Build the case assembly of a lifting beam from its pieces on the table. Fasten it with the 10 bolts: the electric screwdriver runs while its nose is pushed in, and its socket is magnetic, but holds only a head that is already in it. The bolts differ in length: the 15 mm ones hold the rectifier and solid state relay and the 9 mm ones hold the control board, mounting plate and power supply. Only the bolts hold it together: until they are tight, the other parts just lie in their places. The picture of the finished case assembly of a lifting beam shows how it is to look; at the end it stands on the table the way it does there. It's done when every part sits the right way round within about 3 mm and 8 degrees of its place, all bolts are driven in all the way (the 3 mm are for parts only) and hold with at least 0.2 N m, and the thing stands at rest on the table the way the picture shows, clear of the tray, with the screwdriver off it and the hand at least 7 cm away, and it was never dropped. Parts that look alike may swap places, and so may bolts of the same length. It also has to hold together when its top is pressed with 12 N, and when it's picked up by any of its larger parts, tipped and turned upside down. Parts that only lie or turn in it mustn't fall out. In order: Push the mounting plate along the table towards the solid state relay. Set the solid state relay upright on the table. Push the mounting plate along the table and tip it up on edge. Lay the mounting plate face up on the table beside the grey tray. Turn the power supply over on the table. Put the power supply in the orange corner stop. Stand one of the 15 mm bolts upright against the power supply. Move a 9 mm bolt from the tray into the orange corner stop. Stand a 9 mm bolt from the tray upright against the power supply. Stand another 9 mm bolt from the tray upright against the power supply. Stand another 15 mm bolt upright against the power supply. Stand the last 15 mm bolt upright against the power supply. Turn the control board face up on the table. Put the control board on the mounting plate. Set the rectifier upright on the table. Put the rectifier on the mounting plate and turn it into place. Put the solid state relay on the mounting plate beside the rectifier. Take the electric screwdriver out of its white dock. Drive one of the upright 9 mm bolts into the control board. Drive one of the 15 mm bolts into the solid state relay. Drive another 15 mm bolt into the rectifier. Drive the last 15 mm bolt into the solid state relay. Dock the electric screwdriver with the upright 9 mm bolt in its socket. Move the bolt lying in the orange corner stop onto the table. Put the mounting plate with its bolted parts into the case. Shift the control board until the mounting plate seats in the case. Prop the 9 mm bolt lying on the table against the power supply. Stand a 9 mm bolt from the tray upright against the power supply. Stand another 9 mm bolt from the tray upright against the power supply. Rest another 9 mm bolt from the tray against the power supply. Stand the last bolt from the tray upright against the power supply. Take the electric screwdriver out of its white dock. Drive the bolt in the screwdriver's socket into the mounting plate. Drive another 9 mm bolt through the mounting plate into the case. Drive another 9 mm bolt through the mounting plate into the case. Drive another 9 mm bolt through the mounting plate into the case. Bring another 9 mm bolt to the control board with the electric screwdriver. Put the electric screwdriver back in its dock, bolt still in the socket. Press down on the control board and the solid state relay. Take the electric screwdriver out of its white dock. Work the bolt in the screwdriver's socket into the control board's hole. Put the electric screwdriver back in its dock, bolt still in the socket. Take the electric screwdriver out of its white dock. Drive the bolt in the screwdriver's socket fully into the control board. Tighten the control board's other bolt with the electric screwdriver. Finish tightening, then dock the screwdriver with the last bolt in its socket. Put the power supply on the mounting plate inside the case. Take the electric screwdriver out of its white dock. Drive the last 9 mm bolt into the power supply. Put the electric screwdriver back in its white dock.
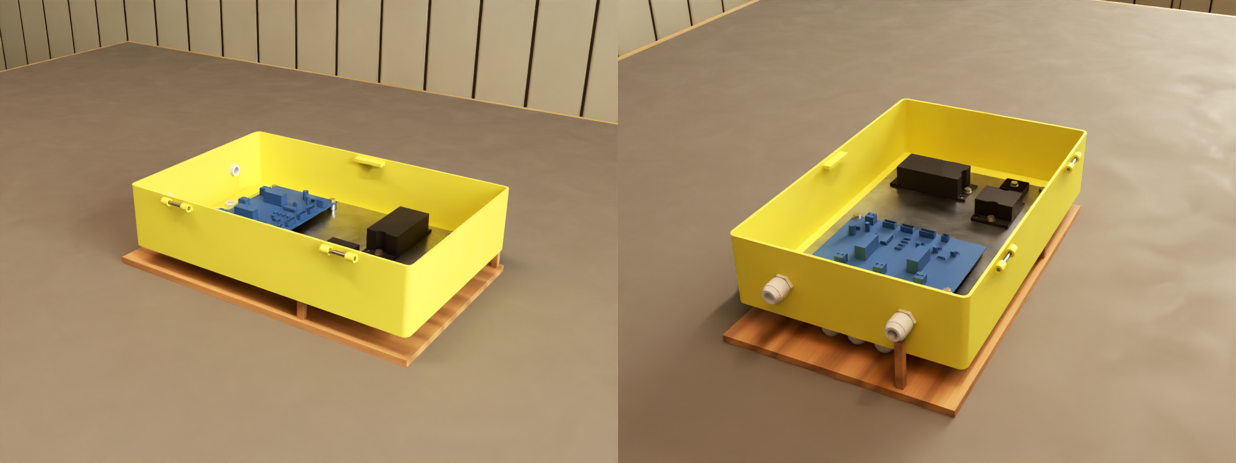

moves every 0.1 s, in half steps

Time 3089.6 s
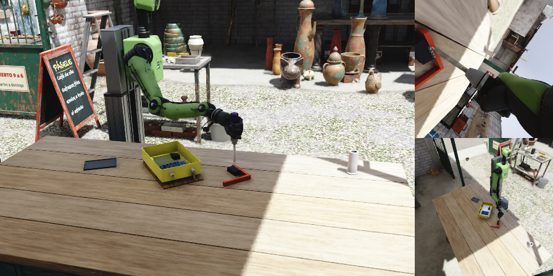C521 R527656663514514402598514516000t536565602i519534573m505534572r491530567e438649748

hold
Ri503511482m501508484
hold
hold
hold
Rt497509494m500508484
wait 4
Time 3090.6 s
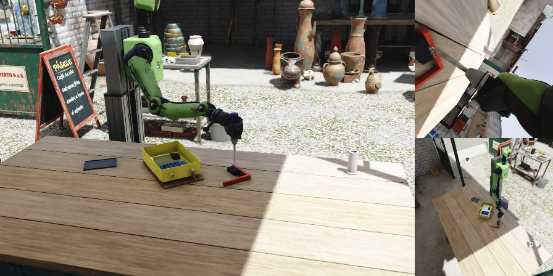C521 R527656663514514402598514516000t537565602i520534572m506534572r491530567e438649749

Ri502511482
hold
Rm499508484
hold
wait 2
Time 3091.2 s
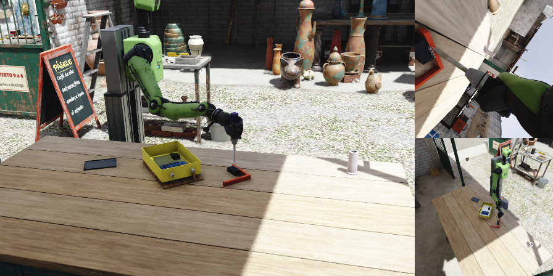C521 R527656663514514402598514516000t537565602i520534573m505534572r491530567e438649749

hold
hold
Rm500508484
hold
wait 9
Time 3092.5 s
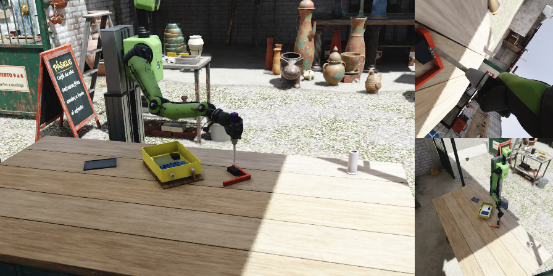C521 R527656663514514402598514516000t537565602i520534572m505534572r491530567e438649749

hold
hold
hold
hold
hold
hold
Rt498509495r500510483
hold
hold
Ri501511482
Rm500508484
Rt497509494
hold
hold
Rt497509494
Ri502511482r499510483
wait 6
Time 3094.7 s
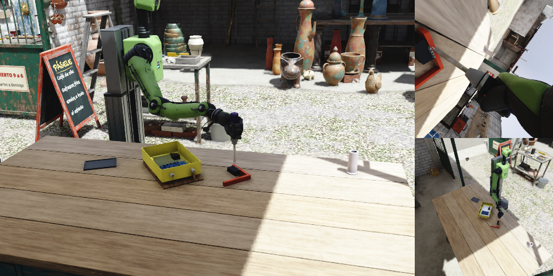C521 R527656663514514402598514516000t537565602i519534572m505534572r491530567e438649749

hold
hold
Rt497509495
hold
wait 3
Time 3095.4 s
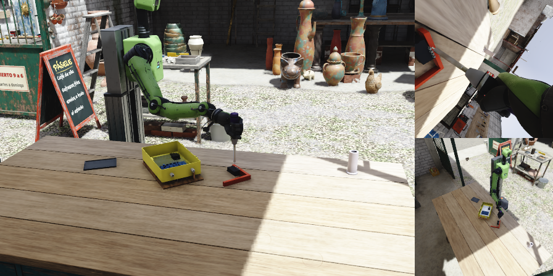C521 R527656663514514402598514516000t537565602i519534572m505534572r491530567e438649749

hold
hold
Rt496509494
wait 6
Rr499510483
hold
Ri503511482
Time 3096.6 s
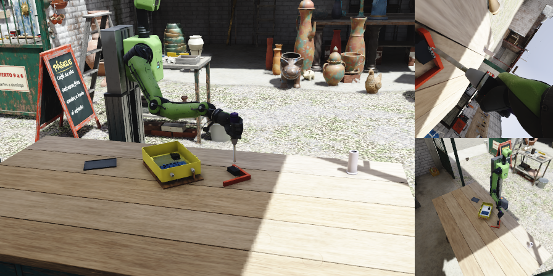C521 R527656663514514402598514516000t536565602i519534573m505534572r491530567e438649749

Rt497509494
hold
R502498504
R502492504t497508495
R502482504
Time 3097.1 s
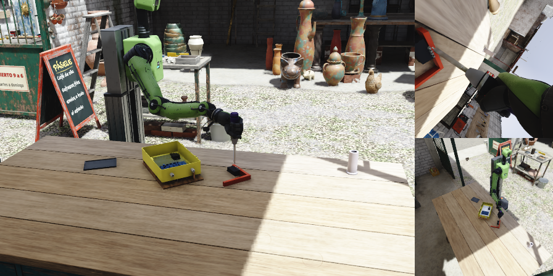C521 R527655663514514402598514516000t537565602i520534573m505534572r491530567e438649748

R500472504500502500500
R499464503503502501500t498508495
R499454503503504501500
R500446504502504499500
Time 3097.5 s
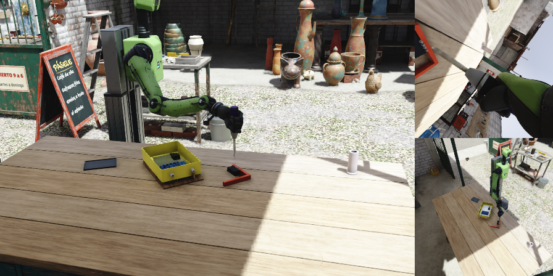C521 R526648663511514402598515513000t537565602i520534572m506534572r491530567e439647747

R500442504502504499500i502511482
R499442503503504501500
R499448503501504502500
R500460504
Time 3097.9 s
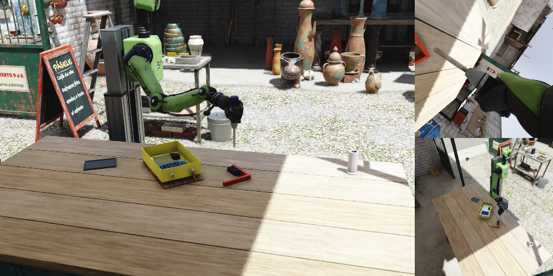C521 R526637663508514401598515510000t537565602i520534572m506534572r491530567e440644746

R499476503502502499500
R499490503
hold
hold
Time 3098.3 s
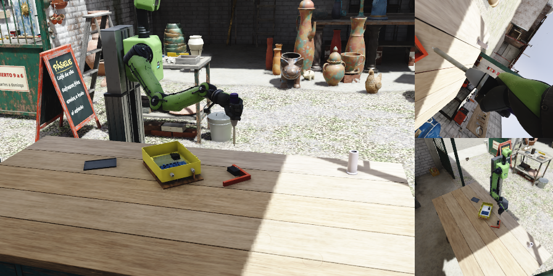C521 R526635663508514401598515510000t537565602i520534572m506534572r491530567e441643746

hold
B500500499
R495498498 B500500490
R470498483500504500500t497508496 B500500474
R433500461500512500500 B500500455
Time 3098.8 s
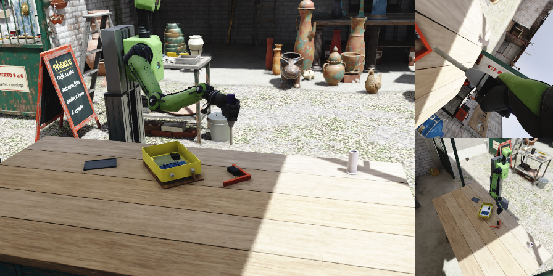C521 R518635658503514401599515505000t537565602i520534572m506534572r491530567e436643743

R405502450500516500500 B500500441
R403502455500516500500t496508495i501511483 B500500433
R427500472500510500500 B500500433
R465498492500506500500 B500500439
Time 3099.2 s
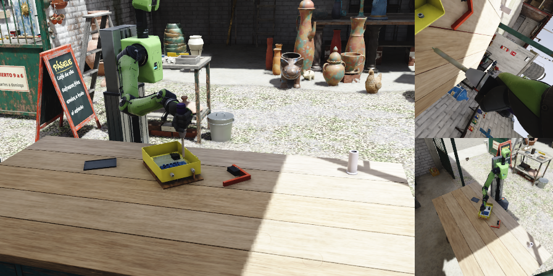C521 R461635633476513404596515478000t536565602i519535573m505534572r491530567e402642735

R508496507502500499500 B500500450
R552496515502494499500 B500500466
R590496522503488501500
R611498525504484500500
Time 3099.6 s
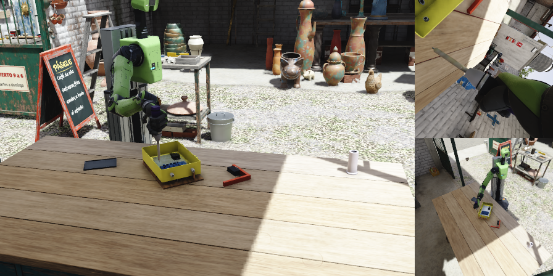C521 R444635629469513406595515471000t536565602i519535573m505534571r491530567e394643736

R605496526504484498500i502511482
R569496520502490499500
R530498512502494499500t497508495
R510500506
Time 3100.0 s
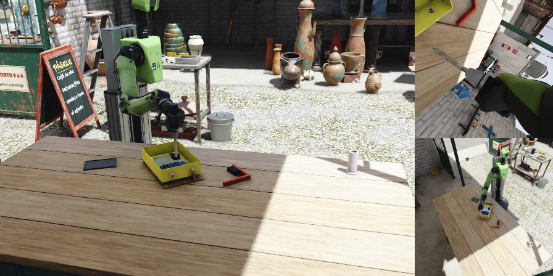C521 R460635633477514404597515479000t536565602i519534572m505534571r491530567e405643738

hold
hold
hold
hold
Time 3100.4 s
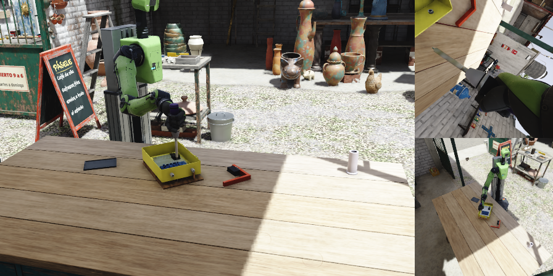C521 R461635633477514404597515479000t536565602i519534572m505534571r491530567e405643738

R499498503i503511483
hold
hold
R495496504502500499500
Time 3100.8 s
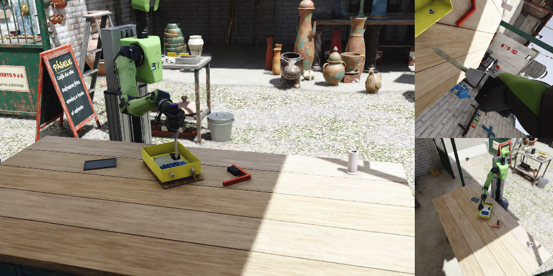C521 R460635633477514404597515479000t536565602i520534572m505534571r491530567e405643738

R477496508502502499500t497508495
R458500513502506499500
R441508521502506499500
R439518526502506499500
